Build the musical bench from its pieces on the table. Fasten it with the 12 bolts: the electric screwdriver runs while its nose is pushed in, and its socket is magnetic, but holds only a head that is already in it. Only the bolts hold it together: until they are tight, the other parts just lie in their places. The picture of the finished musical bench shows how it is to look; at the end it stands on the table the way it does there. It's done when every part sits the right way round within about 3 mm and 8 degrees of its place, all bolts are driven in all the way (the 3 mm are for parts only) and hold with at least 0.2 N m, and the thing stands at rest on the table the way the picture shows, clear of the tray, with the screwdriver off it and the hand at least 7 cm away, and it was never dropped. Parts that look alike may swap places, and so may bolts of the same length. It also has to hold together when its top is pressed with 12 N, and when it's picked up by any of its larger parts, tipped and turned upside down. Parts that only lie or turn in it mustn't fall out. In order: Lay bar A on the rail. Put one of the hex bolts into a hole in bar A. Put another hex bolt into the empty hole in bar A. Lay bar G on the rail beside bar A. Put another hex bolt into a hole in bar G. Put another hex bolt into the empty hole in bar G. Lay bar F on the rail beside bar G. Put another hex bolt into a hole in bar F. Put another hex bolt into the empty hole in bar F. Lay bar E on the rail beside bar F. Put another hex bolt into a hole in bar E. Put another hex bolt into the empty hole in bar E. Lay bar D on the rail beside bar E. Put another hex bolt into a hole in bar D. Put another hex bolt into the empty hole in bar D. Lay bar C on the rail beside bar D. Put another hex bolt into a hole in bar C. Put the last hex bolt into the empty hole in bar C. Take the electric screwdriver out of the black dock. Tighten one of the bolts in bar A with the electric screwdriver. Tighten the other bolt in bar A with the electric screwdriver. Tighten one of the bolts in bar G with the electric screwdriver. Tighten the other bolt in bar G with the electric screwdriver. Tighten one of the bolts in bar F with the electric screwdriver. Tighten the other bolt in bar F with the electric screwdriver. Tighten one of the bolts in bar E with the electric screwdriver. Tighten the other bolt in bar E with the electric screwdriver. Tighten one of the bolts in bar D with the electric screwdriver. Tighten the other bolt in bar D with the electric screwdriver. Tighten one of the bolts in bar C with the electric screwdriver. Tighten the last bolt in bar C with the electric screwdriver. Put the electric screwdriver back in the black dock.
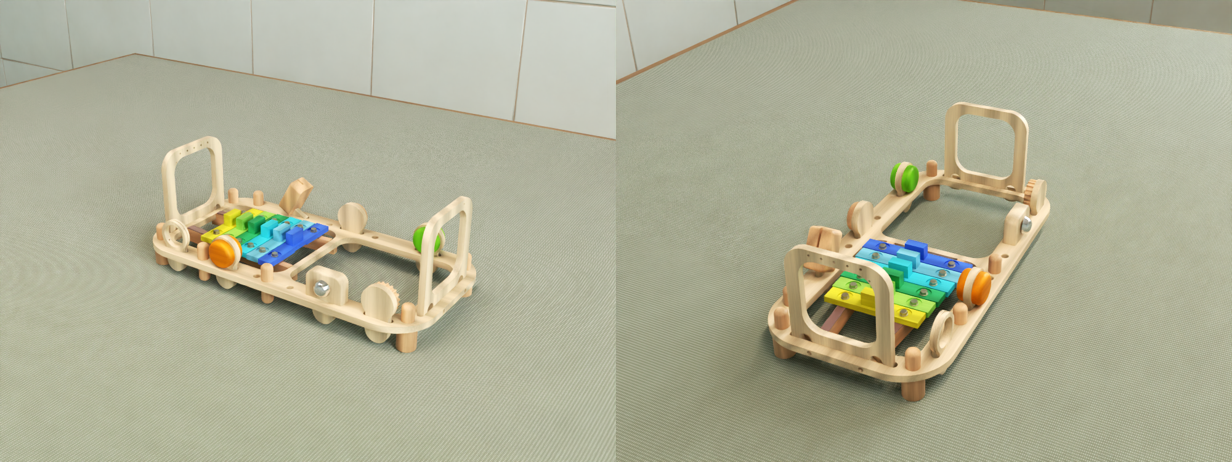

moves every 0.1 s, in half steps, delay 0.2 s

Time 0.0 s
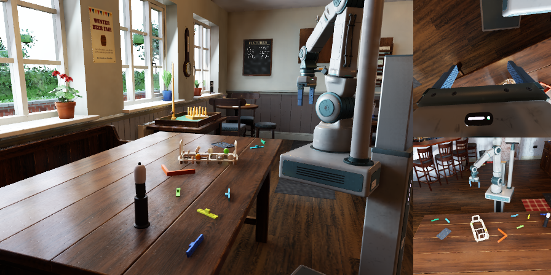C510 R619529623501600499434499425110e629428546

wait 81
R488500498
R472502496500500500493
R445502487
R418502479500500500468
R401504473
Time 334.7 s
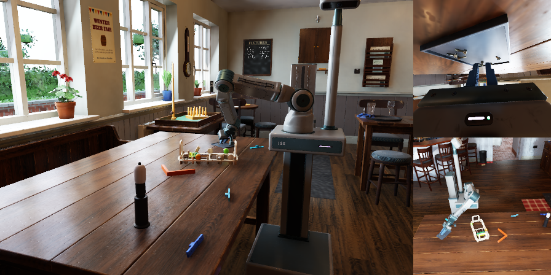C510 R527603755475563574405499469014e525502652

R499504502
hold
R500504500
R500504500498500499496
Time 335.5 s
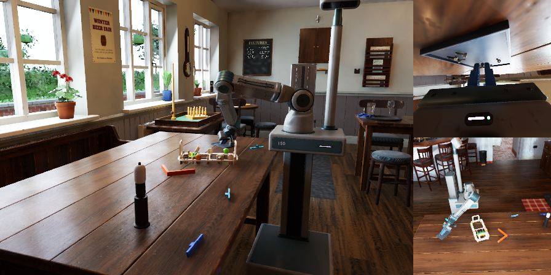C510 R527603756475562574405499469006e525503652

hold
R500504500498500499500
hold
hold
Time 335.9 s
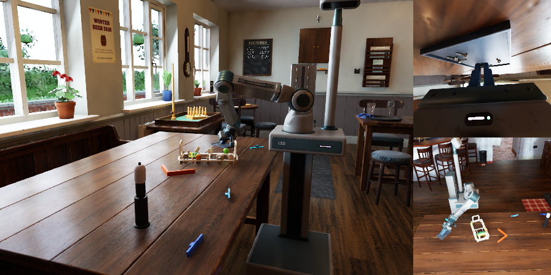C510 R527603756475562574405499468006e525502653

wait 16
R498498499498500499500
R499486497494500498500
R498472493483500494500
R495462481464500488500
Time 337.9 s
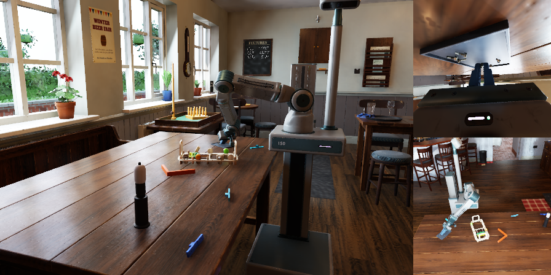C510 R527602755476564573405500469006e526500653

R490460470450500485500
R487462463448500484500
R484464457451500483500
R481466450451496483500e632420619
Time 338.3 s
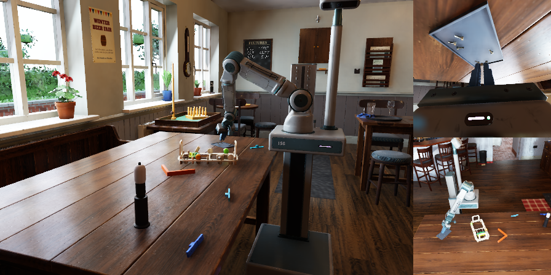C510 R525596750482582554405499469006e537478665

R477466442449492482500
R476472435451480481500e585482584
R478478434458462482500
R480484436467448485500
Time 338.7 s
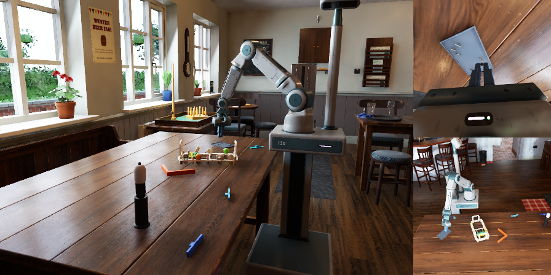C510 R521589737494598518407501463006e566460692

R480486441476440489500
R477490442486438492500
R479492443495436496500
R481494443498436499500
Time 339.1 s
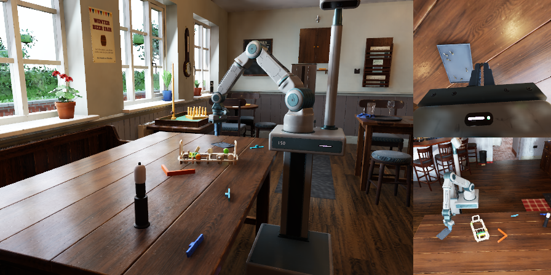C510 R516586724500600499430499428006e571461698

R482496448500436500500
R481496454500438500500
R481494456500438500500
R484494457500436500500e503502503
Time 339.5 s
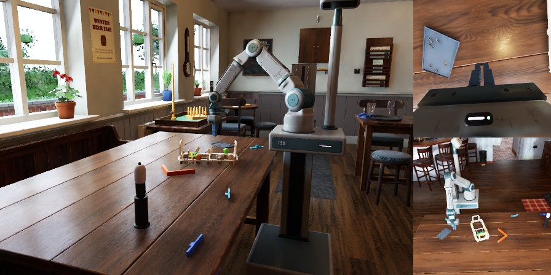C510 R513585714501600499465500406006e570460696

R487496456500436500500
R489498457498436499500
R488498459498438499500
R488498459500438500500
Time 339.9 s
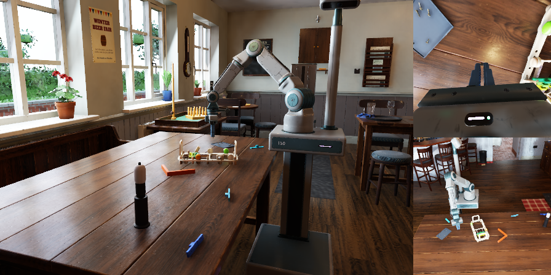C510 R510584703502600499518499402006e570460696

R489496457500436500500
R489498457501436498500e495506502
R490500460503438497500
R488500459506438496500
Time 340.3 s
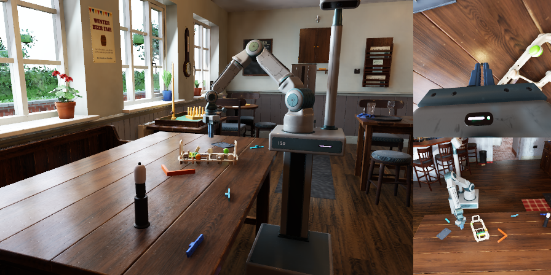C510 R507583694502600500561499421006e569461696

R488498459507438494500e482506491
R486498458508438495500
R485500460510438495500
R487500456514438497500
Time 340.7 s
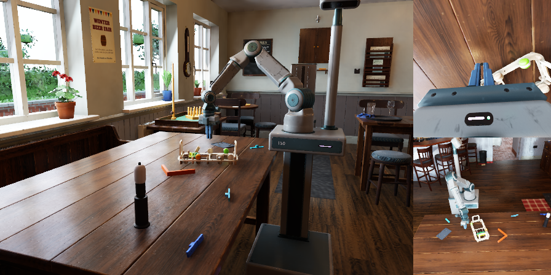C510 R505583687504600506587499451006e566462695

R489498457516438498500e477496470
R491498458516438498500
R490502460517440500500
R489504457516440504500
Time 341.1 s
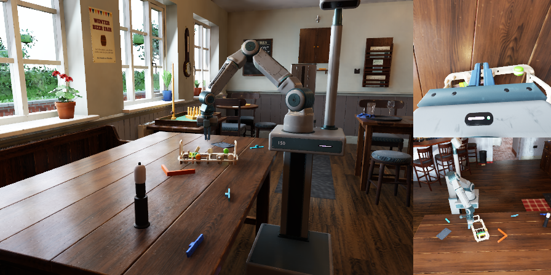C510 R503583677501598519600499501006e560461688

R488502459515440506500e488492470
R487502461515438506500
R486504458514438508500
R487504456512438509500e495492474
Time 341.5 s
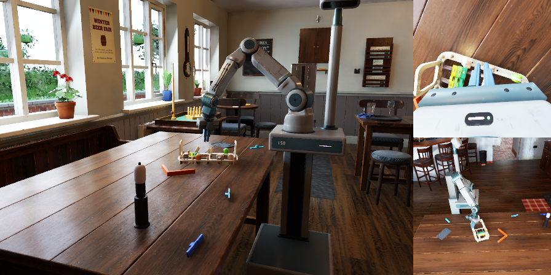C510 R500584670489596527592500539006e558459682

R488504454510438508500
R485506451509438510500
R484510447506438511500e492504493
R484512447503440508500
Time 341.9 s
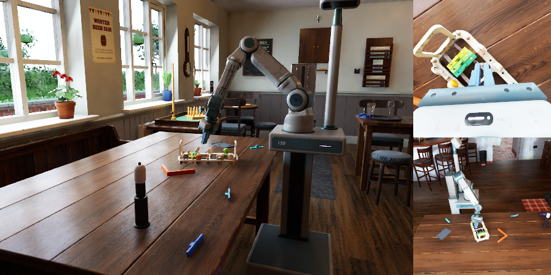C510 R496585659468591525560499580006e556458675

R483512449502442507500
R482514452502450505500e487518510
R485522460501458503500
R490524477499470502500
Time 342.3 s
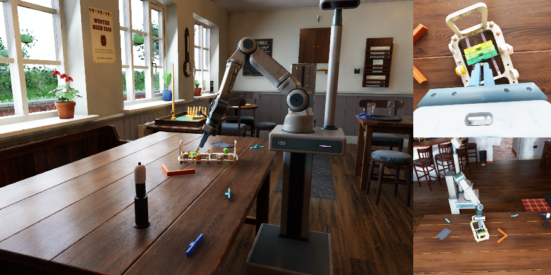C510 R493587649456589512526499597006e554459675

R494518489499482502500
R497510497499492502500
R498504499500496500500
hold
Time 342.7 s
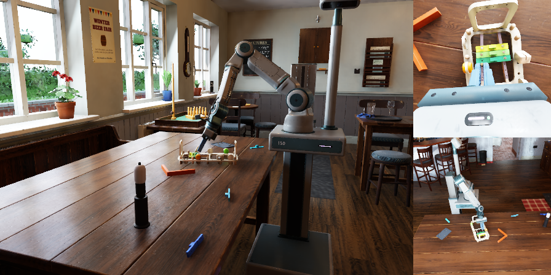C510 R491592645454589504506499600006e551465678

hold
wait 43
R498502499
R495506502
R492510503
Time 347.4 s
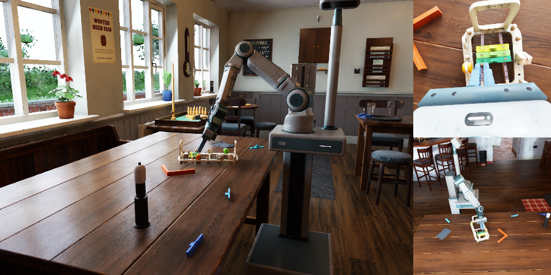C510 R491592645454589503506499600006e551465678

R490514503
R494514500
R498510499
R500506500
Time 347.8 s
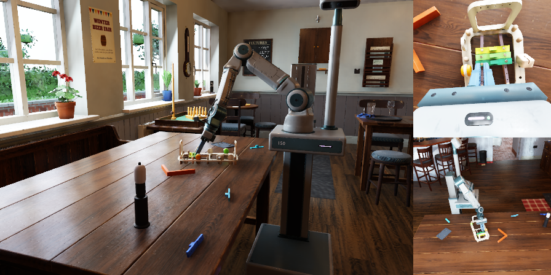C510 R489594645454589503505499600006e549467679

R499506502
R499506502
R502506501
R500504500
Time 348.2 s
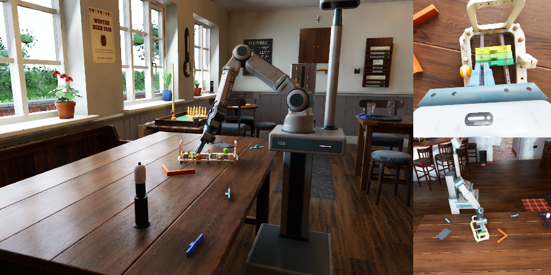C510 R489596645454589503506499600006e548469679

R500504500
R500504500
hold
hold
